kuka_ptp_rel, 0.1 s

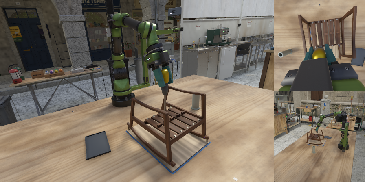R joints 15 6 19 104 -13 57 -24, 437 32 241, 36 8 -93, 19 -98 -1, 39. Camera 871 -317 416, -84 41 -35, 47 88 -9

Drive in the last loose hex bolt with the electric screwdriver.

PTP_REL {A1 -0.06, A2 0.10, A3 0.02, A4 0.23, A5 0.04, A6 -0.38, A7 0.21}
GRIP(28.8)
